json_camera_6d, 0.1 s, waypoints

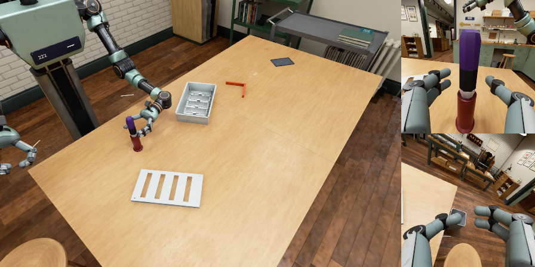R -498 97 624, 61 76 -23, -53 17 -83, 20, tips 0 -19 129, 12 18 131, -12 18 131. L -308 -18 1060, -53 65 -54, -85 -39 37, 64, tips 0 41 146, 12 -40 147, -12 -40 147. Base. Camera 877, -1 -69 -72
{"right": {"position": [-0.498, 0.097, 0.624], "rotation": [0.588, -0.633, -0.504, -0.528, 0.171, -0.832], "gripper": 0.020, "thumb": [0.000, -0.019, 0.129], "index": [0.012, 0.018, 0.131], "middle": [-0.012, 0.018, 0.131]}, "left": {"position": [-0.308, -0.018, 1.060], "rotation": [-0.032, -0.650, -0.760, -0.845, -0.388, 0.367], "gripper": 0.064, "thumb": [0.000, 0.041, 0.146], "index": [0.012, -0.040, 0.147], "middle": [-0.012, -0.040, 0.147]}, "base": [0.000, 0.000, 0.000]}

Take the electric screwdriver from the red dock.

{"right": {"position": [-0.497, 0.097, 0.624], "rotation": [0.589, -0.633, -0.503, -0.527, 0.170, -0.832], "gripper": 0.019, "thumb": [0.000, -0.018, 0.129], "index": [0.012, 0.017, 0.131], "middle": [-0.012, 0.017, 0.131]}, "left": {"position": [-0.307, -0.018, 1.060], "rotation": [-0.044, -0.642, -0.766, -0.845, -0.384, 0.371], "gripper": 0.058, "thumb": [0.000, 0.036, 0.146], "index": [0.012, -0.035, 0.147], "middle": [-0.012, -0.035, 0.147]}, "base": [0.000, 0.000, 0.000]}
